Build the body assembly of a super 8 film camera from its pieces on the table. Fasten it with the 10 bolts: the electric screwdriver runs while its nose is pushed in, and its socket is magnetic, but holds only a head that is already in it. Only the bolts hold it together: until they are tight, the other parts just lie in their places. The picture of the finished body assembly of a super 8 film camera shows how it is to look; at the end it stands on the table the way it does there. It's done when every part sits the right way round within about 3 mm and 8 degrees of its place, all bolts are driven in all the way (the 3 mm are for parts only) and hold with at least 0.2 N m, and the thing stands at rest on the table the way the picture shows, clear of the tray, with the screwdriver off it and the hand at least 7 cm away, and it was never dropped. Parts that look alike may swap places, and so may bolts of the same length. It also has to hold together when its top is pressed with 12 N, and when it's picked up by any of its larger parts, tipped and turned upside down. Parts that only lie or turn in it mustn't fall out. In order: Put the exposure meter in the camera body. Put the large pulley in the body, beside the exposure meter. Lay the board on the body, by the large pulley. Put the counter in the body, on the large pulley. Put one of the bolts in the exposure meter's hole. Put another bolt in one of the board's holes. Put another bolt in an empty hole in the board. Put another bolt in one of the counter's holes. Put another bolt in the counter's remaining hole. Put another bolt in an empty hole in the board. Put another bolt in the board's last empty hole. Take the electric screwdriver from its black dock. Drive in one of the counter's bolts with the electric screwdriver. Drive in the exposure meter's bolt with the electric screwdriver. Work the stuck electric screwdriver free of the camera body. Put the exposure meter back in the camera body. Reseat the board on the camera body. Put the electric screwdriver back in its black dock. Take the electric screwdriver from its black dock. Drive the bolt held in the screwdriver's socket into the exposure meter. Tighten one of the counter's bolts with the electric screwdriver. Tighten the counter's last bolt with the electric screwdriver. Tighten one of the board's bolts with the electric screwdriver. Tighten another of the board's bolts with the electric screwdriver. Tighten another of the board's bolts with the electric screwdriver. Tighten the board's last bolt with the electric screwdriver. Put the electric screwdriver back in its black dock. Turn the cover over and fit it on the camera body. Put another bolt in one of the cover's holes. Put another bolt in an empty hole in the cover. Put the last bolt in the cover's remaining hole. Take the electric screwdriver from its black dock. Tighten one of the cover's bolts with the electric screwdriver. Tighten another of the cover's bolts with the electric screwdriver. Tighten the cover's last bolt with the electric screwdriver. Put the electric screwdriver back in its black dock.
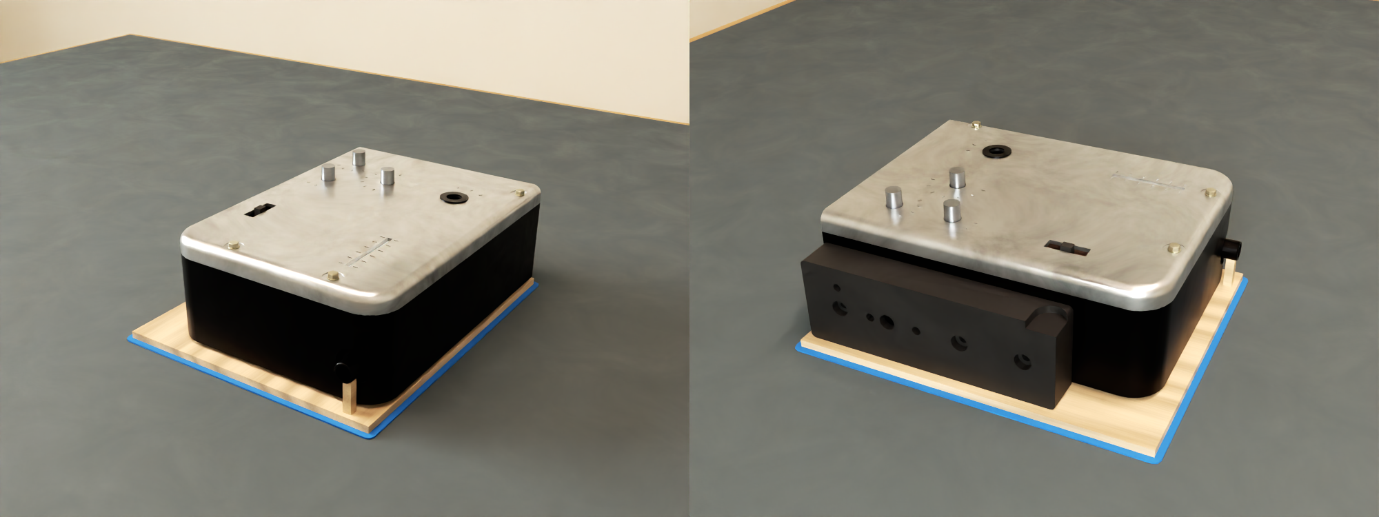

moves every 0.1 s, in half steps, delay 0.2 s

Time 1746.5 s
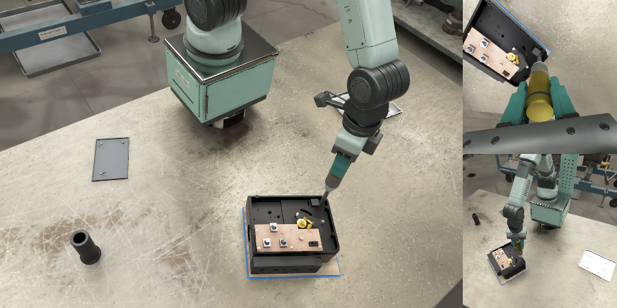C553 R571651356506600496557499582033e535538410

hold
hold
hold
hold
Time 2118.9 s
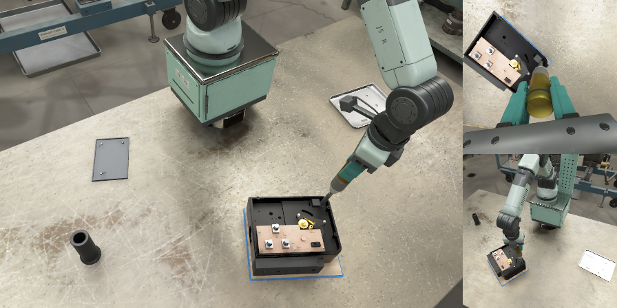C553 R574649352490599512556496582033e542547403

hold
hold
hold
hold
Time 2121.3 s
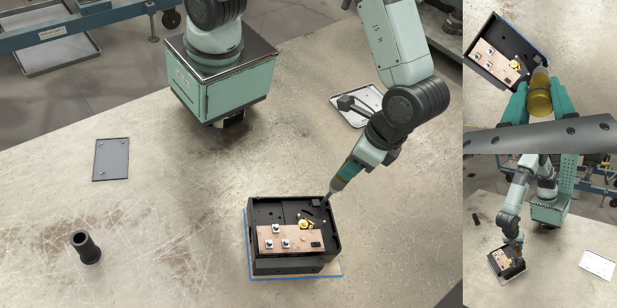C553 R573648353491599512556495582033e541546403

hold
hold
hold
hold
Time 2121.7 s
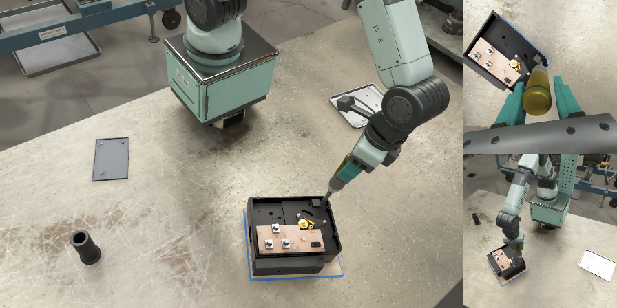C553 R573649353491599511556495582042e541546403

hold
hold
hold
hold
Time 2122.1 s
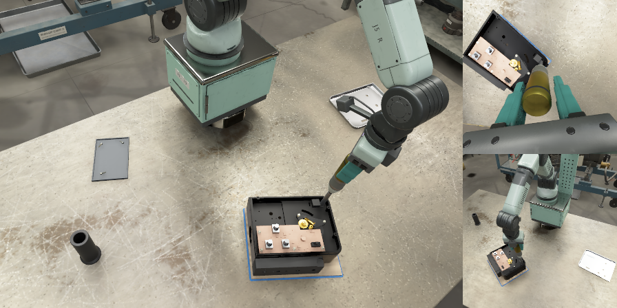C553 R573649353492599511556496582042e541546403

hold
hold
hold
hold
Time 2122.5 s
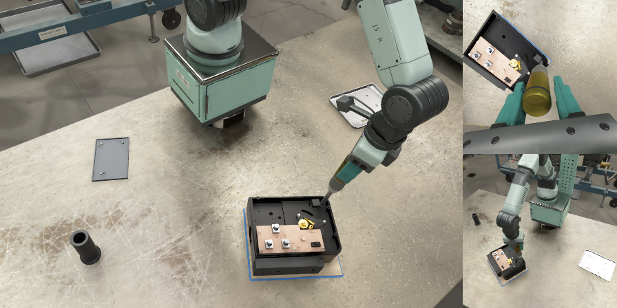C553 R573649353492599511556496582042e541546403

hold
hold
hold
hold
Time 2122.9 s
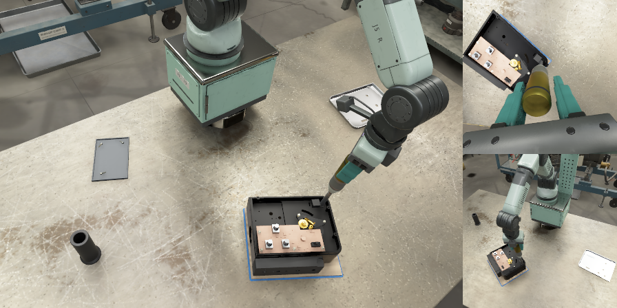C553 R573649353492599511556496582042e541546403

hold
hold
hold
hold
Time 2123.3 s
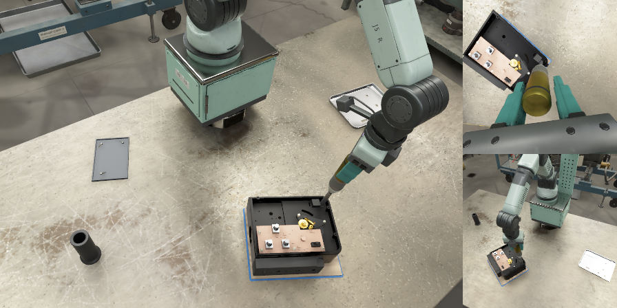C553 R573649353492599511556496582042e541546403

hold
hold
hold
hold
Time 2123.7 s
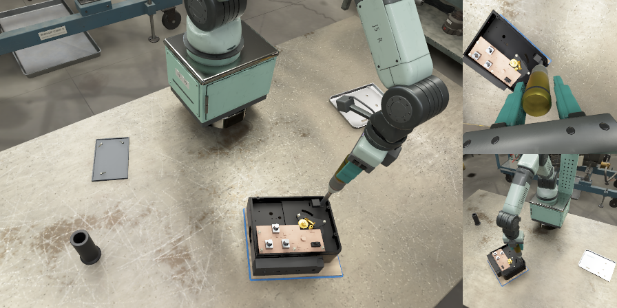C553 R573649353492599511556496582042e541546403

hold
hold
hold
hold
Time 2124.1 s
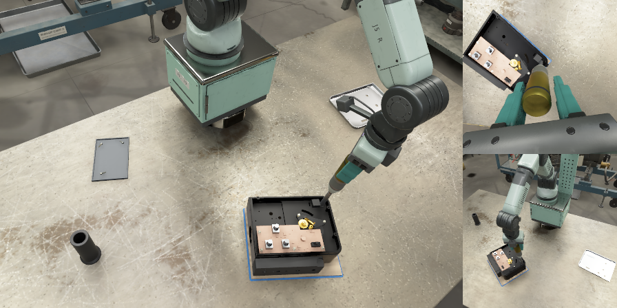C553 R573649353492599511556496582042e541546403

hold
hold
hold
hold
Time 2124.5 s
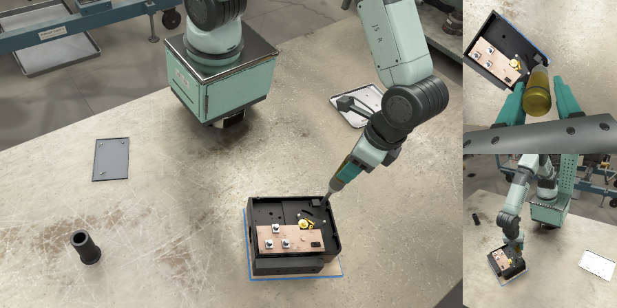C553 R573649353492599511556496582042e541546403

hold
hold
hold
hold
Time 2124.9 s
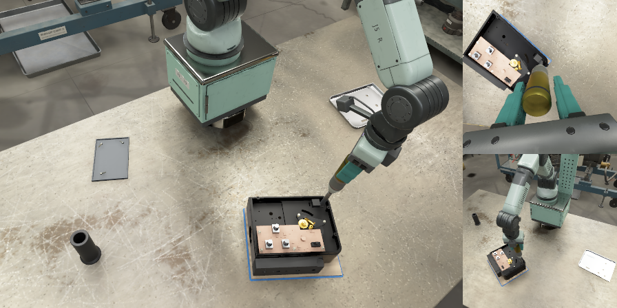C553 R573649353492599511556496582042e541546403

hold
hold
hold
hold
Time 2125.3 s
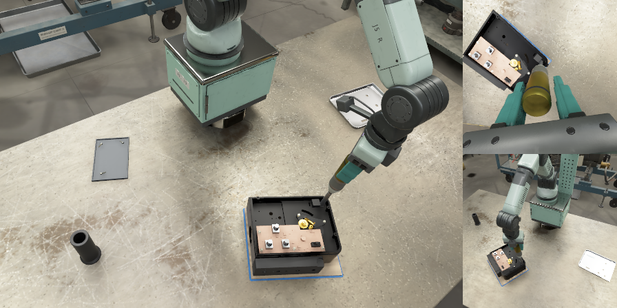C553 R573649353492599511556496582042e541546403

hold
hold
hold
hold
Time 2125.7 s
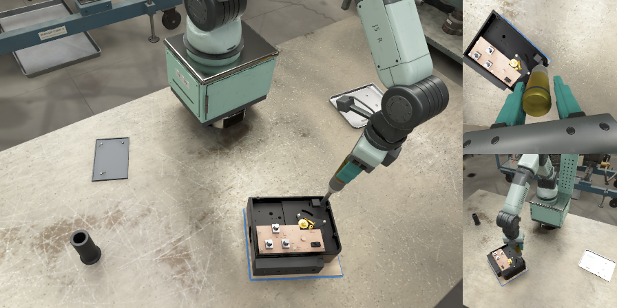C553 R573649353492599511556496582042e541546403

hold
hold
hold
hold
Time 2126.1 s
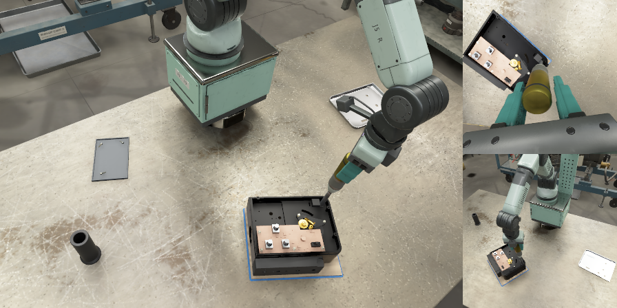C553 R573649353492599511556496582042e541546403

hold
hold
hold
hold
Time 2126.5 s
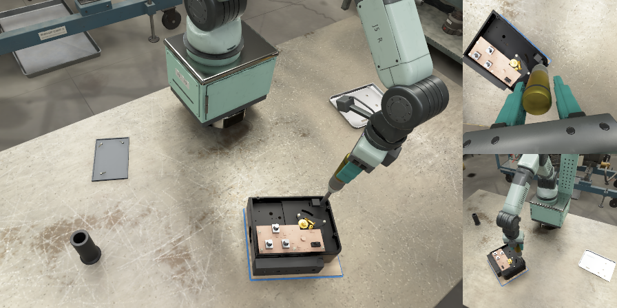C553 R573649353492599511556496582042e541546403

hold
hold
hold
hold
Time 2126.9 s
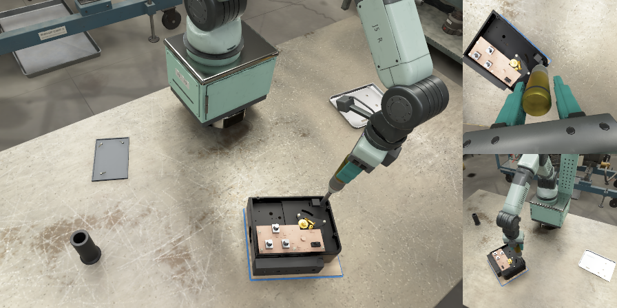C553 R573649353492599511556496582042e541546403

hold
hold
hold
hold
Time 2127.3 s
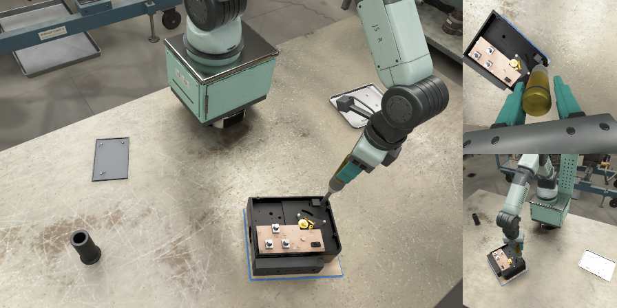C553 R573649353492599511556496582042e541546403

hold
hold
hold
hold
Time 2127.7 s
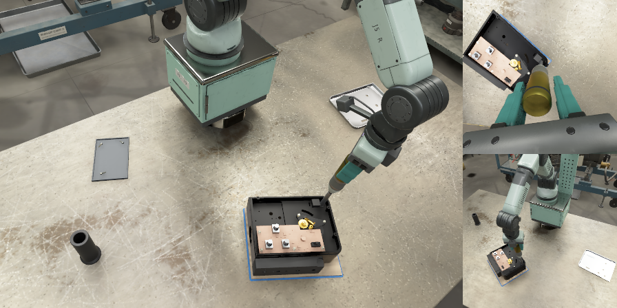C553 R573649353492599511556496582042e541546403

hold
hold
hold
hold
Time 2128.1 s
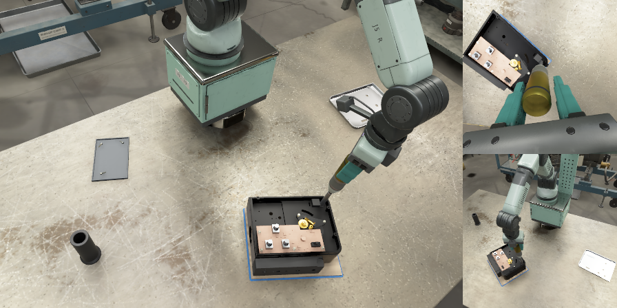C553 R573649353492599511556496582042e541546403

hold
hold
hold
hold
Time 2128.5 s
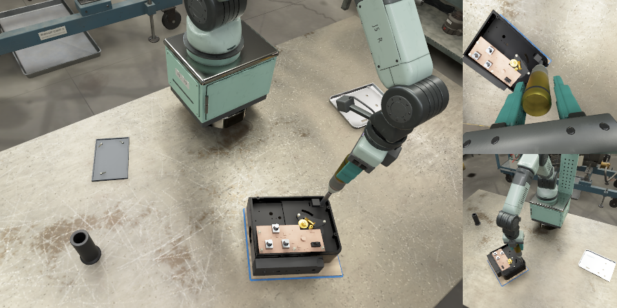C553 R573649353492599511556496582042e541546403

hold
hold
hold
hold
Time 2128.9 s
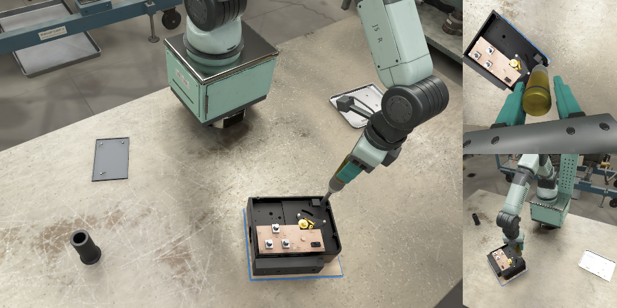C553 R573649353492599511556496582042e541546403

hold
hold
hold
hold
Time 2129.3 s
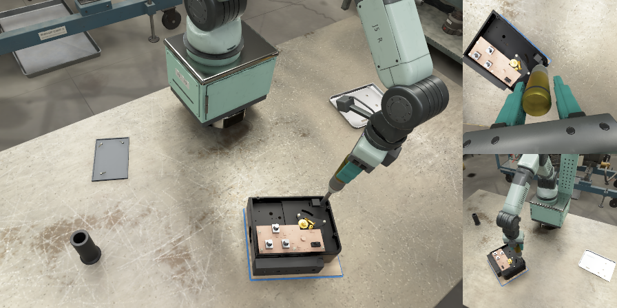C553 R573649353492599511556496582042e541546403

hold
hold
hold
hold
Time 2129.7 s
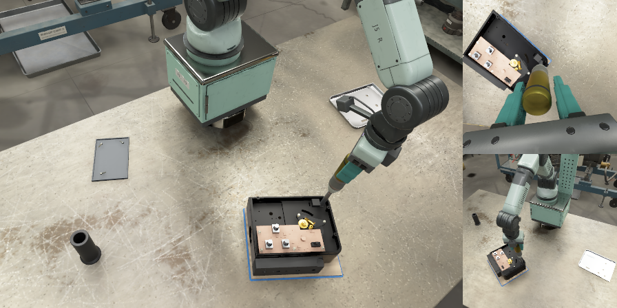C553 R573649353492599511556496582042e541546403

hold
hold
hold
hold
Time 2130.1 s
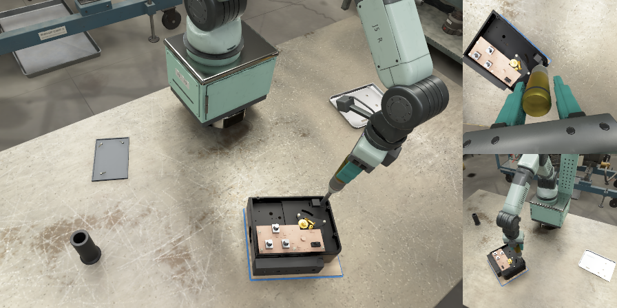C553 R573649353492599511556496582042e541546403

hold
hold
hold
hold
